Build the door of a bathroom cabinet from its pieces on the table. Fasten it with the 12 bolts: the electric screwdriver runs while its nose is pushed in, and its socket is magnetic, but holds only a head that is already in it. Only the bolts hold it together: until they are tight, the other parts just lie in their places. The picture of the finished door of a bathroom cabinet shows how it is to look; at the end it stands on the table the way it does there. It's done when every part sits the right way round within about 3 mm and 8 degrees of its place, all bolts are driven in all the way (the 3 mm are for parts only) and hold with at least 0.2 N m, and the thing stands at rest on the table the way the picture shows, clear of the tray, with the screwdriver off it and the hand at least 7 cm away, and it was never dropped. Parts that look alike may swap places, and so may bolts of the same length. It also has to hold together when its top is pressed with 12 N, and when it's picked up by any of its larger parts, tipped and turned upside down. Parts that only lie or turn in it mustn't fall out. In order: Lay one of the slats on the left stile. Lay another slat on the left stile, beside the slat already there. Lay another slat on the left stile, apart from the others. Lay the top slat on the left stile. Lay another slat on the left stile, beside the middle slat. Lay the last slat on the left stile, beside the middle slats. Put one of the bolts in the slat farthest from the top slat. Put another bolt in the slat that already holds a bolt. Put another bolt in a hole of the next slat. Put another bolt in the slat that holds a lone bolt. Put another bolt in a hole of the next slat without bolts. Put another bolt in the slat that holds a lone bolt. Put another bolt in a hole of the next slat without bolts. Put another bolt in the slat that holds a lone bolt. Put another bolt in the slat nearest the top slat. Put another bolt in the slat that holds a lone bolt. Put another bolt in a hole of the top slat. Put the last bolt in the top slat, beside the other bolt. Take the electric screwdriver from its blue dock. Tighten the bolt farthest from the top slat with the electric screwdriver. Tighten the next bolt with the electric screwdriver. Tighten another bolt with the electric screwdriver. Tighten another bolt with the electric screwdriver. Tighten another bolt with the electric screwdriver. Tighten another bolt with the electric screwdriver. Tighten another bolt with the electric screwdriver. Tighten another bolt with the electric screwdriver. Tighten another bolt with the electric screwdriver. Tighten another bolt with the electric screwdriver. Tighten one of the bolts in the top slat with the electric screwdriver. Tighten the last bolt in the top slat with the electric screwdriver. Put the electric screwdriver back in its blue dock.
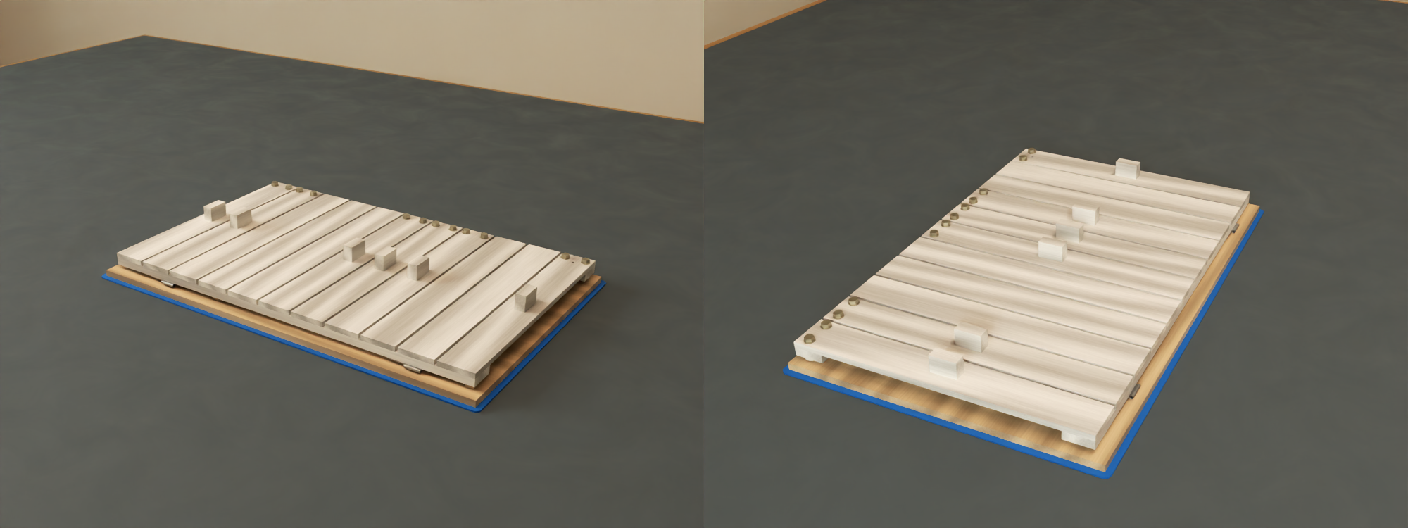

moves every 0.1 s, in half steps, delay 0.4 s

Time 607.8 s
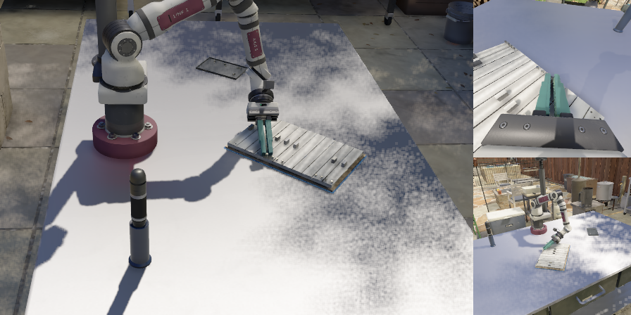C534 R535720591511548413401500488010

hold
hold
hold
hold
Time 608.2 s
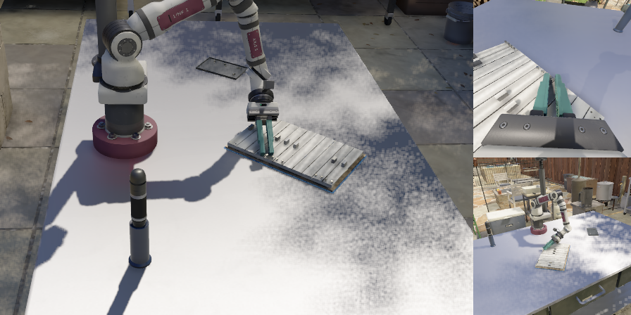C534 R535720591511548413401500488011

hold
hold
hold
hold
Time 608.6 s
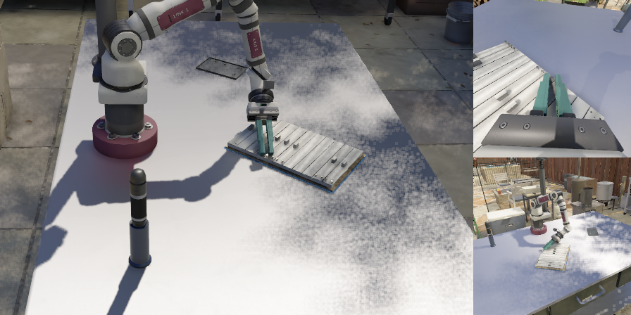C534 R535720591511548413401500488011

hold
hold
hold
hold
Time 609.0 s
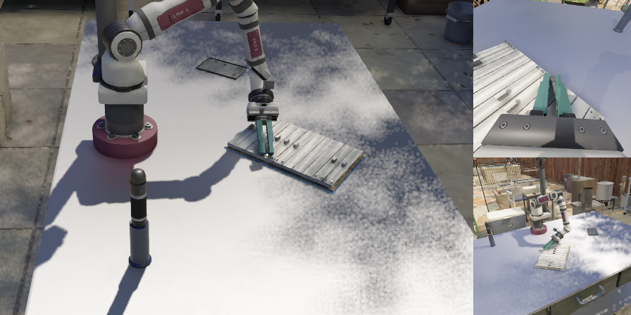C534 R535720591511548413401500488011

hold
hold
hold
hold
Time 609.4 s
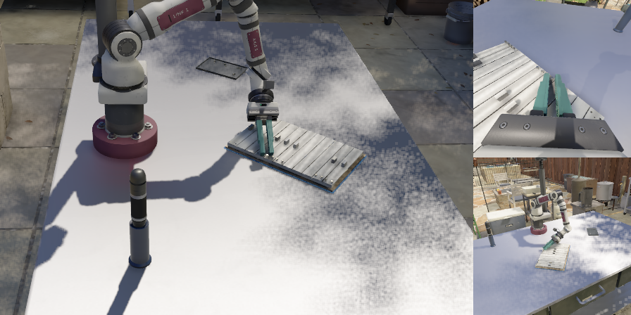C534 R535720591511548413401500488011

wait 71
R498496501
R499486506
R499472511
R498456523502502496500
R495446538504506489500
R490462566510514471500
R485484588517522455500
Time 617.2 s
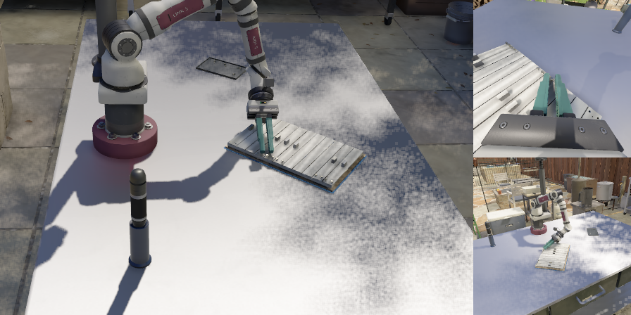C534 R535717592511548413401500488011

R481498599522526448500
R480504600525530448500
R481506599526532450500
R480506598527534451500
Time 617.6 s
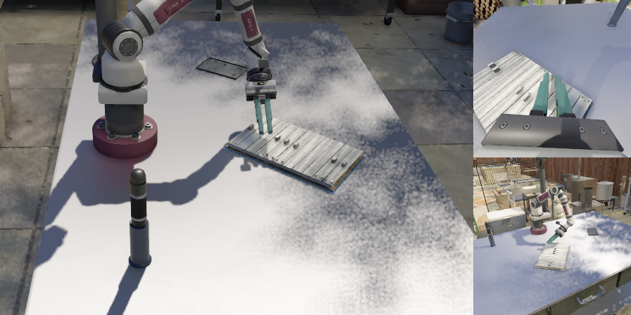C534 R532708608514553417403525500011

R480506595530536454500
R480506595531536456500
R480506595532538457500
R483506595535540461500
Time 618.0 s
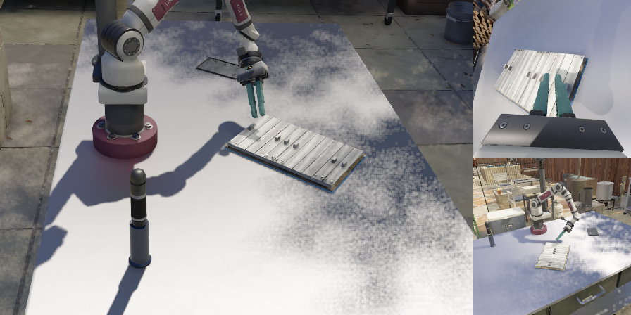C534 R529709626517561423419553524011

R483506595535544463500
R483504595534546466500
R482504593536546468500
R482504593534548469500
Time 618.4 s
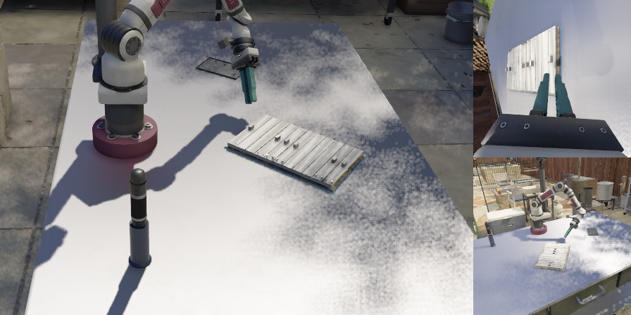C534 R524710646519572433449566556011

R482504593535550473500
R482504593535550476500
R482504593535552479500
R482504593534554482500
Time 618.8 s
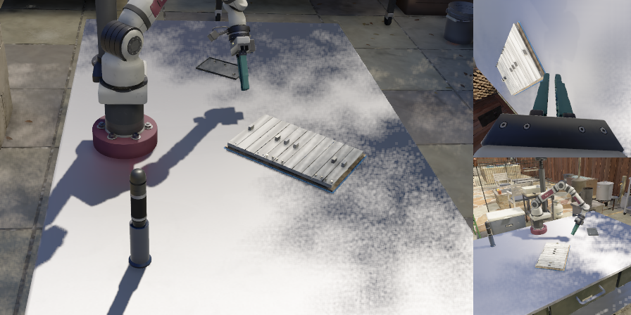C534 R520710665517582445488557581011

R480504595534554485500
R481504596534554487500
R481502599534556490500
R481502599532558492500
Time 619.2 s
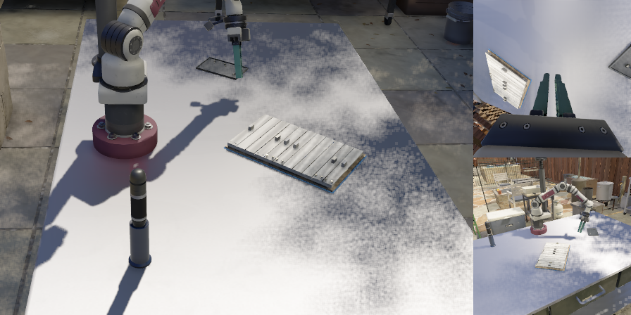C534 R515711685514591460529535589011

R481504596532558494500
R480506598533558499500
R480506598533558502500
R483512589528554503500
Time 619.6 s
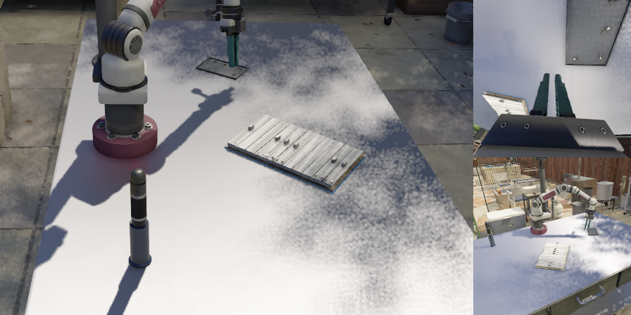C534 R511711705509597476566512574011

R487530568519540505500
R492546543512526505500
R497546521
R499536506
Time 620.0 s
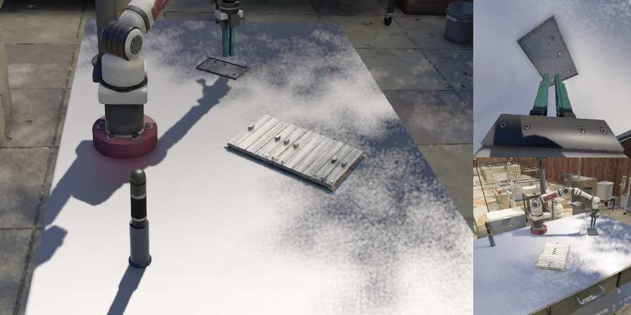C534 R506713725503600494591500542011

R501520502
R501506502500502500500
hold
hold
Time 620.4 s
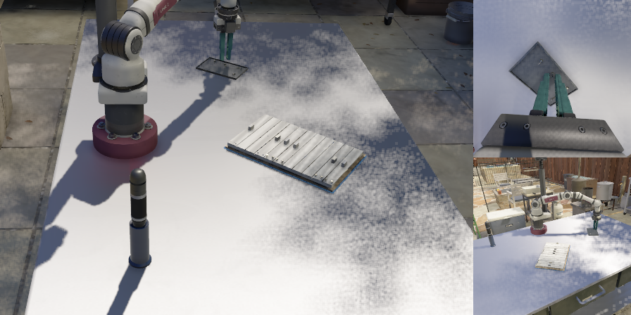C534 R505722731500600499595500532011

hold
hold
hold
hold
hold
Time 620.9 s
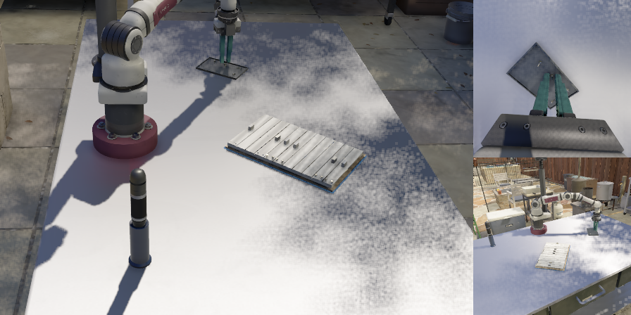C534 R505722731500600499595500531011

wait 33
R500504500
R500508500501500502500
R500512500
R500512500
R501510502
R501506502
R500504500
hold
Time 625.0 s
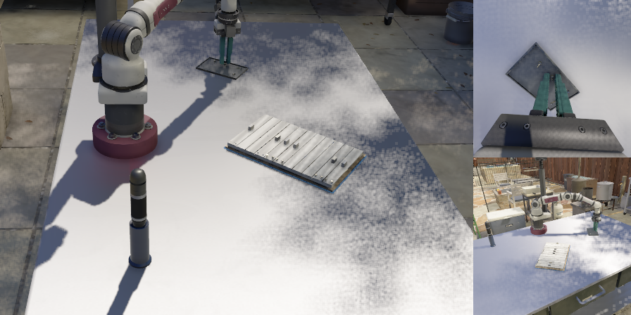C534 R505724731499600499595501531011

hold
hold
hold
hold
